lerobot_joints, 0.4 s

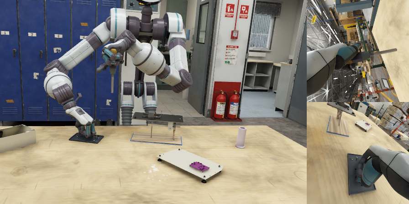R joints 30 50 -23 92 77 -58 -34, 626 -364 1, -8 9 -99, 72 70 0, 0, tips 24 49 133, 28 65 135, 9 55 83. L joints 67 -2 -52 96 -11 -69 -25, 806 -221 398, 86 32 -40, -40 91 -12, 0, tips 83 -119 98, 31 -48 97, 7 -45 79. Torso joints 518. Base. Camera 1966 -312 532, -95 20 -24, 19 98 6
{"right_j1.pos": 30.4, "right_j2.pos": 50.4, "right_j3.pos": -22.6, "right_j4.pos": 91.9, "right_j5.pos": 77.2, "right_j6.pos": -57.9, "right_j7.pos": -34.4, "right_grip.pos": 0, "right_thumb_x.pos": 24.4, "right_thumb_y.pos": 49.2, "right_thumb_z.pos": 132.9, "right_index_x.pos": 28.1, "right_index_y.pos": 64.9, "right_index_z.pos": 135.2, "right_middle_x.pos": 8.6, "right_middle_y.pos": 55.0, "right_middle_z.pos": 83.1, "left_j1.pos": 66.6, "left_j2.pos": -1.8, "left_j3.pos": -52.3, "left_j4.pos": 96.3, "left_j5.pos": -10.6, "left_j6.pos": -68.7, "left_j7.pos": -24.7, "left_grip.pos": 0, "left_thumb_x.pos": 82.9, "left_thumb_y.pos": -118.9, "left_thumb_z.pos": 97.6, "left_index_x.pos": 30.7, "left_index_y.pos": -47.6, "left_index_z.pos": 96.8, "left_middle_x.pos": 7.3, "left_middle_y.pos": -44.6, "left_middle_z.pos": 78.6, "t1.pos": 518.0, "forward.pos": 0.0, "left.pos": 0.0, "turn_left.pos": 0.0}

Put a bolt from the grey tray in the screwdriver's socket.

{"right_j1.pos": 30.4, "right_j2.pos": 50.3, "right_j3.pos": -22.6, "right_j4.pos": 91.9, "right_j5.pos": 77.2, "right_j6.pos": -57.9, "right_j7.pos": -34.4, "right_grip.pos": 0, "right_thumb_x.pos": 25.6, "right_thumb_y.pos": 53.3, "right_thumb_z.pos": 130.8, "right_index_x.pos": 28.6, "right_index_y.pos": 62.3, "right_index_z.pos": 134.2, "right_middle_x.pos": 8.7, "right_middle_y.pos": 55.0, "right_middle_z.pos": 83.0, "left_j1.pos": 66.6, "left_j2.pos": -1.9, "left_j3.pos": -52.2, "left_j4.pos": 96.3, "left_j5.pos": -10.3, "left_j6.pos": -68.9, "left_j7.pos": -24.8, "left_grip.pos": 0, "left_thumb_x.pos": 83.3, "left_thumb_y.pos": -118.1, "left_thumb_z.pos": 98.5, "left_index_x.pos": 31.7, "left_index_y.pos": -48.6, "left_index_z.pos": 88.8, "left_middle_x.pos": 7.3, "left_middle_y.pos": -47.8, "left_middle_z.pos": 72.8, "t1.pos": 518.1, "forward.pos": 0.0, "left.pos": 0.0, "turn_left.pos": 0.0}
